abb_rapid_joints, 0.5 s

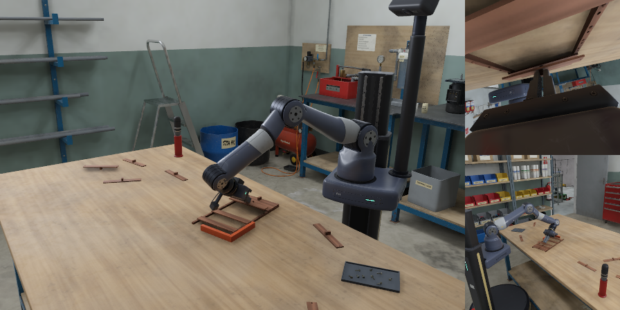R joints 33 75 45 -20 108 -22, 406 -314 44, -78 12 -62, -15 -99 0, 7. Torso joints 455. Base. Camera 1669 334 660, -83 -47 -30, -49 87 0
MoveAbsJ [33.2,74.5,45.4,-20.3,107.9,-22.2], vmax, fine, tool0;
g_MoveTo 6.7;
Set_torso [455.0];
Set_base [0.0,0.0,0.0];

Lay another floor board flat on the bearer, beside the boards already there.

MoveAbsJ [33.1,75.2,45.4,-20.0,106.7,-21.8], vmax, fine, tool0;
g_MoveTo 4.4;
